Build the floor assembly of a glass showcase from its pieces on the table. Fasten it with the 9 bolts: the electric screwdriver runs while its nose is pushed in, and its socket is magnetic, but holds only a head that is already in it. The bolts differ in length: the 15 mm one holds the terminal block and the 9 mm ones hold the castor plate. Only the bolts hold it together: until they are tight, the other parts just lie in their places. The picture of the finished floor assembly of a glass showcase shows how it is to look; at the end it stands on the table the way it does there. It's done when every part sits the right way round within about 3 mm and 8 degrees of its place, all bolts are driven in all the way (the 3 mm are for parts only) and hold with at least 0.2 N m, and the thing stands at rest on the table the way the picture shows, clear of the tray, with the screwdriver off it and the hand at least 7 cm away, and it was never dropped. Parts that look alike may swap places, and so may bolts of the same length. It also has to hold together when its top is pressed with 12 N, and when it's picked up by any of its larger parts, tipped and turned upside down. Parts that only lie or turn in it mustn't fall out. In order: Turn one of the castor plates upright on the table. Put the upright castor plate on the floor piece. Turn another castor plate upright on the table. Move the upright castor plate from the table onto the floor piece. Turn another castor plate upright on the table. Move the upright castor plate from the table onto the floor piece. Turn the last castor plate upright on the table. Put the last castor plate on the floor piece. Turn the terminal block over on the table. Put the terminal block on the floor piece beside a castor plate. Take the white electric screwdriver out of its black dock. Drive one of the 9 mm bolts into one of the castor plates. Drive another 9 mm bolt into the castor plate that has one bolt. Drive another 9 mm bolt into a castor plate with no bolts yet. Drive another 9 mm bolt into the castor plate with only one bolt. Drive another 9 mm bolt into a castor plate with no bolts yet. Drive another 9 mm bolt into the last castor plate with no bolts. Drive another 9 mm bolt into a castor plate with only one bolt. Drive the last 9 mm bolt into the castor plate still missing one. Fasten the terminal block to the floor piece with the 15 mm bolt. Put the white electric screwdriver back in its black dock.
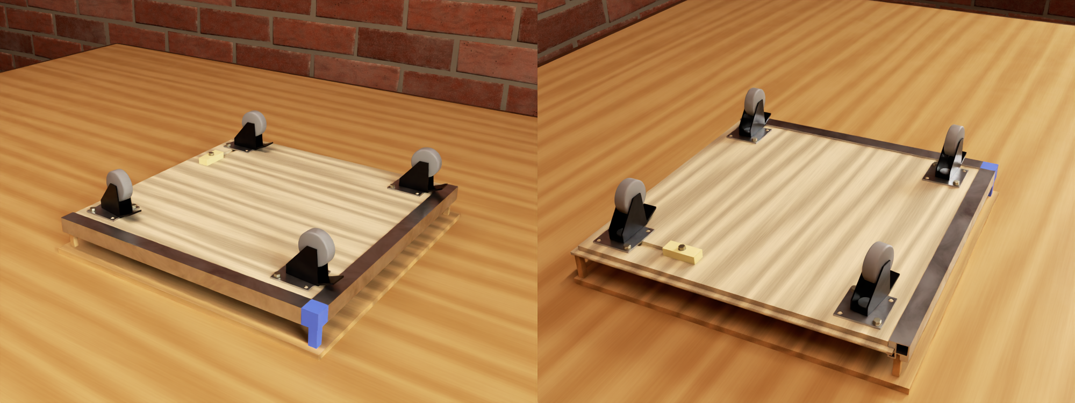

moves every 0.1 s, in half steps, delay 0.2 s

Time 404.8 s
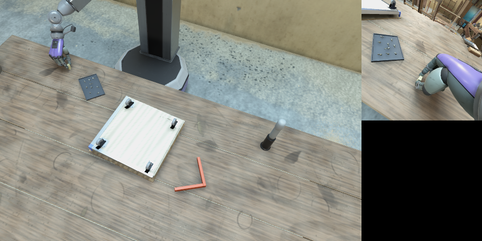C558 R368769501525597493473500404000t515537622i516566623m506536587r491531579l482532570e377713548

Rt499504500
Rt499505500
Rt500503498i500493499m500499499r500500499
Rt501508496i501488498m500498496r500499497l501500497
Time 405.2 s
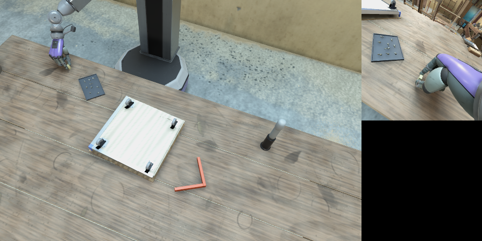C558 R368769501525597493473500404000t515540623i516570623m506537587r491531579l482532570e377713548

Rt500510495i501487498r501499496l502499496
Ri501491498m500498496r501499496
Ri501493499m500498496r500499496l502499496
Rt501510496m500498496r500499496l501499496
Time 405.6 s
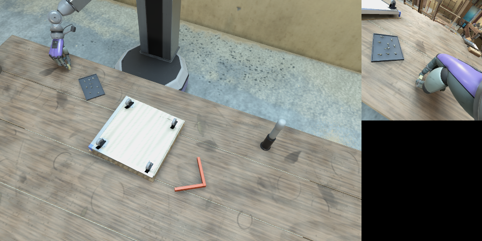C558 R368769501525597493473500404000t516541622i515564623m506536586r492530576l483531567e377713548

Rm500498496r500499496l501499496
Rm500498496r500499496l501500496
Rm501498496r500499496l501500497
Rm501498496r500499496
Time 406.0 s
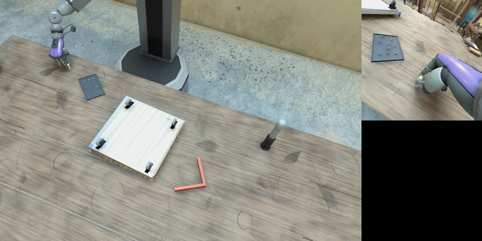C558 R368769501525597493473500404000t515540622i516564622m506535583r492529572l484530562e377713548

Rm500499496r500499496l500500498
Rm500499496r500500496
Rm500499496l500501499
Rm500499496r500500497l500501499
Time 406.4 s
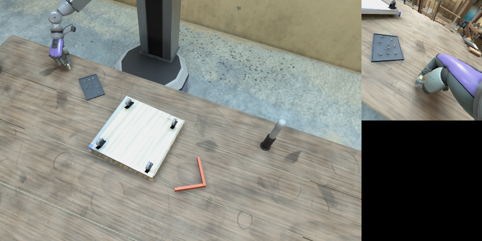C558 R368769501525597493473500404000t516541622i516564622m506534581r492528567l484530559e377713548

Rm500499496r500500497
R504498498503500510500m500499496r500501498
R508498499506500521500m501499496r500501498
R512498497510500529500t501509497m501499496
R514498495509500533500m500499496
